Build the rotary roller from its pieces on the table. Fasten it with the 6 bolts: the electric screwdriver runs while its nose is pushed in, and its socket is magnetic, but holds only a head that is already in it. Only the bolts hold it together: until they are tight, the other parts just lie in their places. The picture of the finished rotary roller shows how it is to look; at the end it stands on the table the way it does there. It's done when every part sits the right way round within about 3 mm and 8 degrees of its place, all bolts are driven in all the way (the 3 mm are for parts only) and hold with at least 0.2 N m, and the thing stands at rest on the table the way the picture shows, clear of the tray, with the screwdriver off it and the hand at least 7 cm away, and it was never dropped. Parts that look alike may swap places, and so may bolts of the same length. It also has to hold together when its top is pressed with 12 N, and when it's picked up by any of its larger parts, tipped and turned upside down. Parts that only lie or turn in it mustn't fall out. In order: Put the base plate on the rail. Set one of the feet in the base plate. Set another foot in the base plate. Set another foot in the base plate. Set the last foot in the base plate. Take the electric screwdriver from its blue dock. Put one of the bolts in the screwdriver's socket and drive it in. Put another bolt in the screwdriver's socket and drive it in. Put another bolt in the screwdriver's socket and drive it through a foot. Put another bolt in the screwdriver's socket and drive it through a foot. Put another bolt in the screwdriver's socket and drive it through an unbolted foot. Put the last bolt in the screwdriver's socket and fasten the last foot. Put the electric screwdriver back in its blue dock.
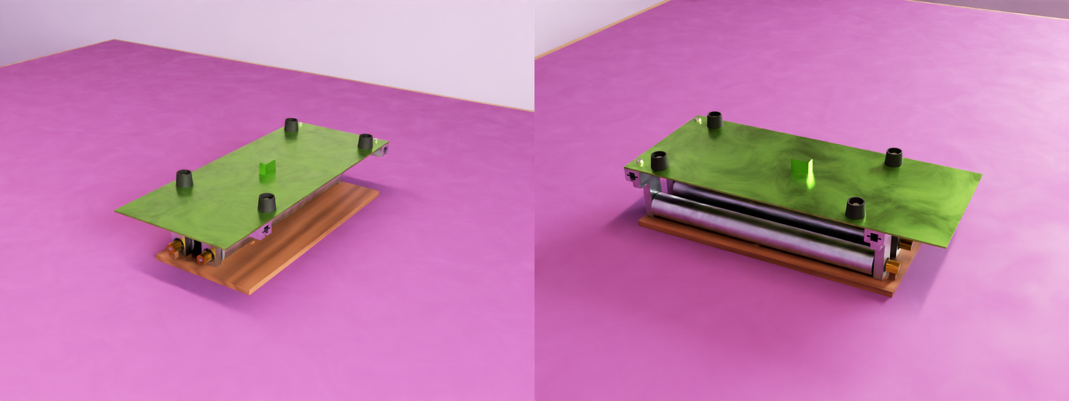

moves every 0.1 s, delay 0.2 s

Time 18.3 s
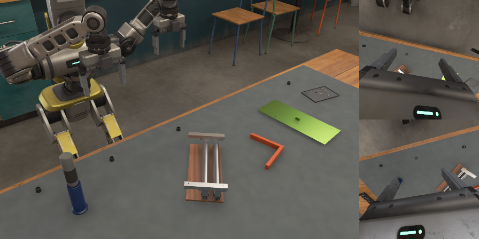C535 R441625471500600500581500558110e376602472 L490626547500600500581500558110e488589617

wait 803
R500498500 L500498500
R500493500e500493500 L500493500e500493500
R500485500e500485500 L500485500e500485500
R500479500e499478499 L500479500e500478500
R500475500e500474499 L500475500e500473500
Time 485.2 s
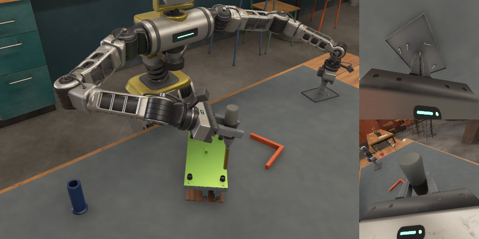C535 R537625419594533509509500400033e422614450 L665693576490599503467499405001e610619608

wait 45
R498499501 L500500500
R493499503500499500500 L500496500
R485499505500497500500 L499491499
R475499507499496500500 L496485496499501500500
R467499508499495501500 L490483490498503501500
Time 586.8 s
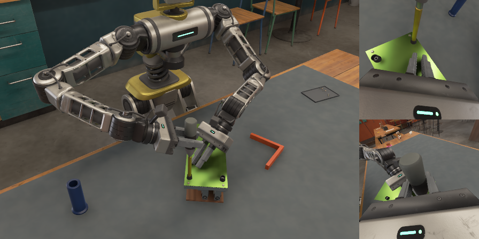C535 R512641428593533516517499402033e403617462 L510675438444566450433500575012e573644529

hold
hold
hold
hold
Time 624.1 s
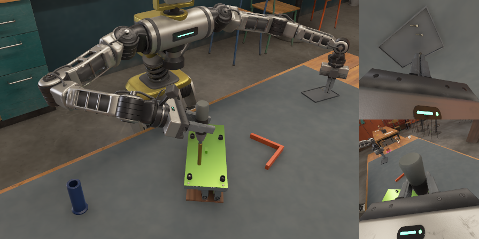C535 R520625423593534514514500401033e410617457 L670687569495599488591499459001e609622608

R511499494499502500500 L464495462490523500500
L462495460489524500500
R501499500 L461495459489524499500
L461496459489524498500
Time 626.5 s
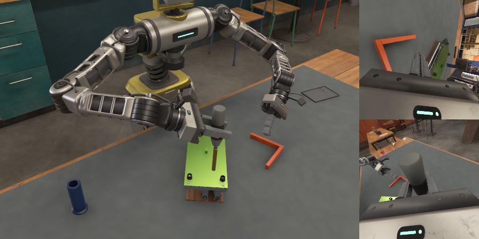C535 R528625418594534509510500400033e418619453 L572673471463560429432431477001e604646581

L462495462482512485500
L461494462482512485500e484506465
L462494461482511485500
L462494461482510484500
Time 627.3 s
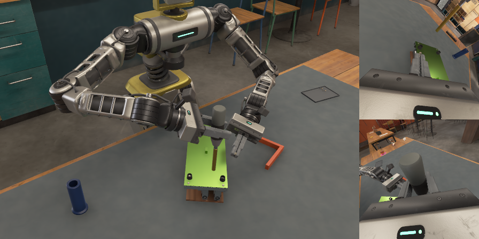C535 R528625418594534509510500400033e418619453 L538667439456535417411471535001e588653551

L477498469490503491500
L484499475494502495500
L490499481
L495499487
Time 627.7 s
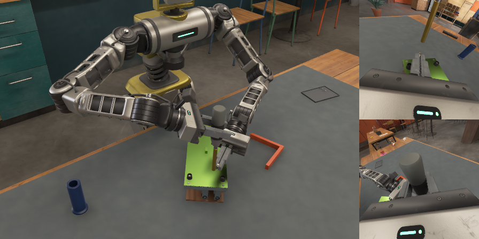C535 R528625418594534509510500400033e418619453 L524665424454525415412496546001e578649537

L498499493500499500500
L500500497
L500500500500500500500
hold
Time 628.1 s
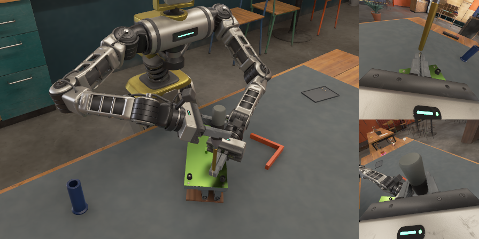C535 R528625418594534509510500401033e418619453 L521665418454524414412498547001e574646531

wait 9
L500500500
hold
hold
L500500500
hold
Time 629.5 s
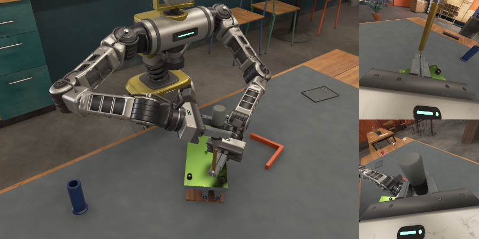C535 R528625418594534509510500400033e418619453 L521665418454524414412498547001e574645531

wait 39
R500501501500499500500
R500502502500498500500
R500504502501498500500
R499504501
R499504500
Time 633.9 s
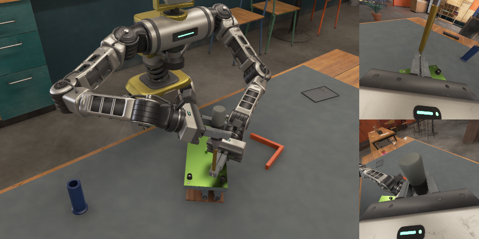C535 R528626418593534511512500401033e418619453 L521665417454524414412498547001e574645530

R498502498
R500501498
R502500500
R502499502499500500500
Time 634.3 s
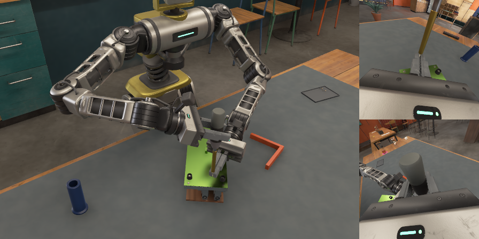C535 R528627418593534512512501401033e418620453 L521665418454524414412498547001e574645530

R501499503
R499499503
R498499502
R499499500
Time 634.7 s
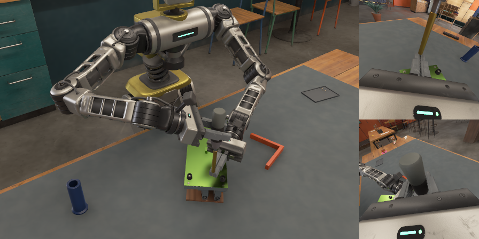C535 R528627419593535511512499401033e418620453 L521665418454524414412498547001e575645531

R500499499
R501499499
hold
R501499500
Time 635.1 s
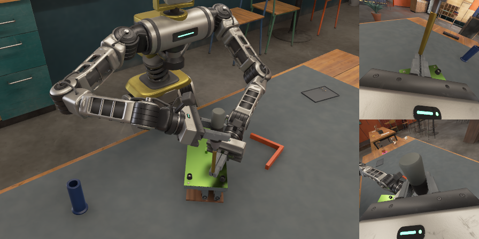C535 R528627419593534512512500401033e418620453 L521665418454524414412498547001e574645531

R501499501
hold
R499499501
R499500500
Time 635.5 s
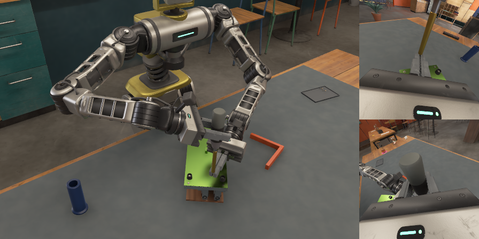C535 R528627419593535511512500401033e418620453 L521665417454524414412498547001e574645531

hold
hold
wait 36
L500500500500500500514
hold
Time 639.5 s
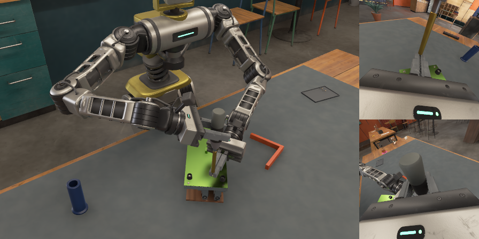C535 R528627419593534511512500401033e418620453 L521665418454524414412498547001e574645530

hold
hold
hold
L501500503
L503499507
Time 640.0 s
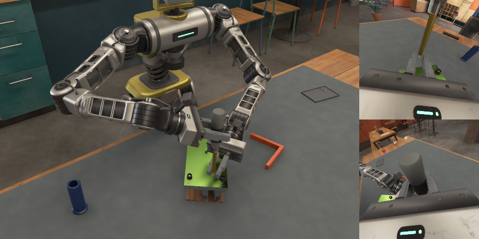C535 R528628419593534512512500401033e418620453 L521665417454524414412498547015e574645530

L506499512503500499503
R501499501 L508500517506500497497
R503499503 L510503522511500494500
R507499506 L512506526516500491500
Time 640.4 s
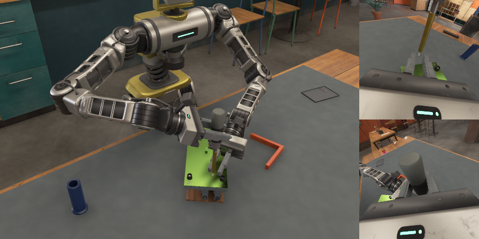C535 R528627419593534512512500401033e418620453 L523665421454527415412498547018e576647533

R512501509 L511510525519500489500
R515503511 L509513523520501489500e513480495
R514507510 L506514518518501491500
R513511510 L505512513513500493500
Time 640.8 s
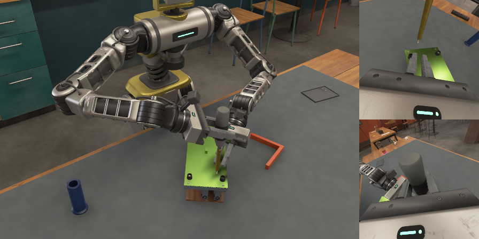C535 R533628422593534511512500401033e420621452 L528669433461555427412500547012e583644536

R509514507 L501510508507500496500
R505514504 L500506503
R501512502 L500503501501500500500
R500508501 L500501500
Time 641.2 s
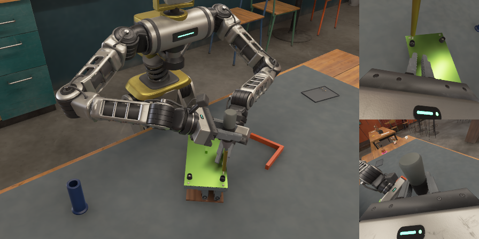C535 R537633425593534511512500401033e422623452 L529673436465566434412500547012e584641535

R499503500
hold
hold
R500499500
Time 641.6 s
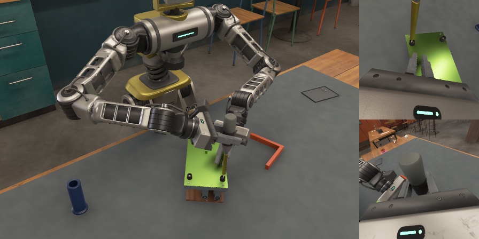C535 R537636425593534512512500401033e422624452 L529673436465567434412500547012e584641535

hold
hold
hold
hold
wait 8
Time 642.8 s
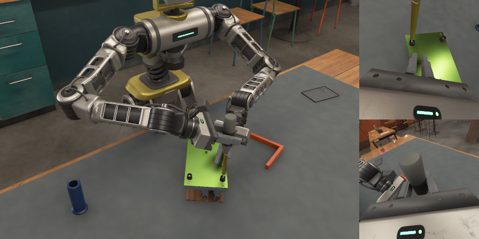C535 R537636425593534512512500401033e422624452 L529673436465567434412500547012e584641535

hold
hold
hold
hold
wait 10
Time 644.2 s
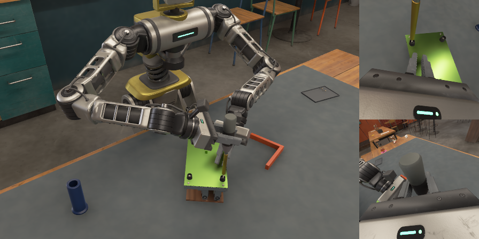C535 R537636425593534512512500401033e422624452 L529673436465567434412500547012e584641535

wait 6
R499501500
R499502500
R499502500
R500502500
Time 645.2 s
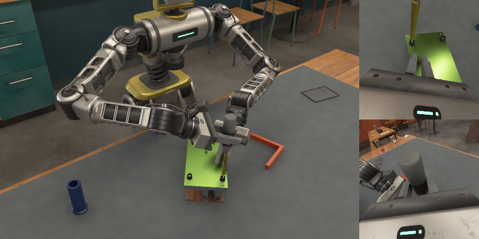C535 R537636425593534512512500401033e422624452 L529673436465567434412500547012e584641535

hold
R500501500
hold
R500501500
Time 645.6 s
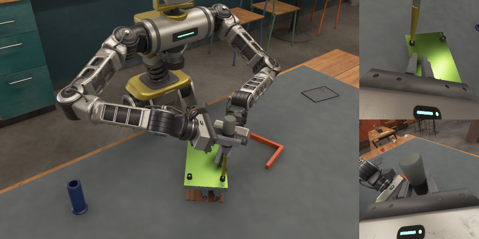C535 R537637425593534511512500401033e422625452 L529673436465567434412500547012e584641535

R500501500
R500501500
R500502500
R500503500
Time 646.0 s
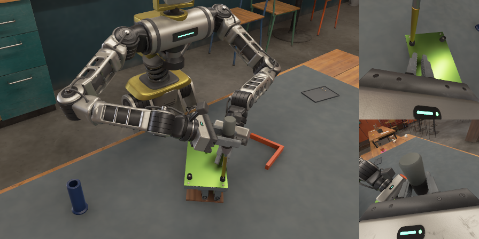C535 R537638425593534512512500401033e422625452 L529673436465567434412500547012e584641535

hold
R500501500
R500500501
hold
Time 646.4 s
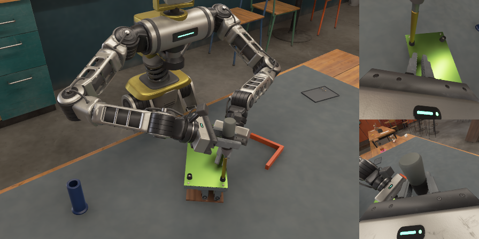C535 R537639425593534511512500401033e422625452 L529673436465567434412500547012e584641535

hold
R499500501
R499501500
R499500498
R500501499
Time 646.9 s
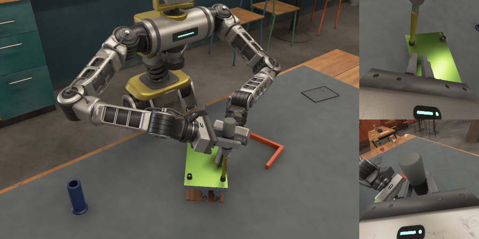C535 R537639425593534511512500401033e422625452 L529673436465567434412500547012e584641535

R500500501
hold
hold
hold
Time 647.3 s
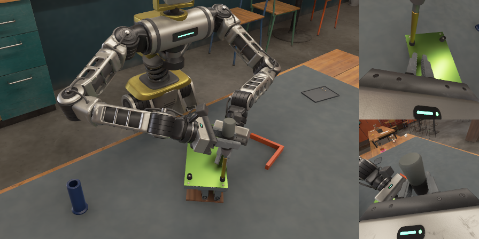C535 R537639425593534511512500401033e422625452 L529673436465567434412500547012e584641535

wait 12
R500500500501500500500
hold
hold
hold
hold
hold
hold
hold
hold
R500503500
R500507500
R500510500
